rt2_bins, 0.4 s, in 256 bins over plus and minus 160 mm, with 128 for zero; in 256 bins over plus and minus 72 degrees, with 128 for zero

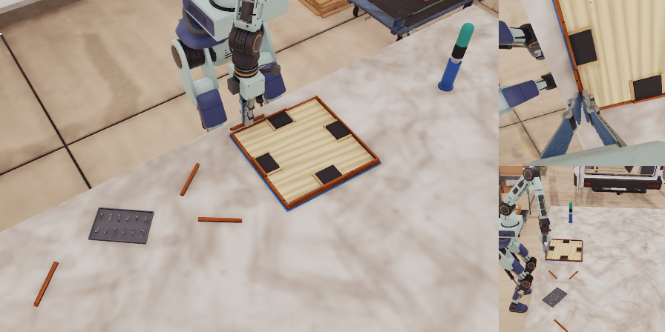R 340 -156 46, -1 0 -100, 100 -5 -1, 5. Base. Camera 1209 -714 1099, -53 34 -78, 56 83 -1

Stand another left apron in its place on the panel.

0 129 128 120 128 128 128 255 128 128 128
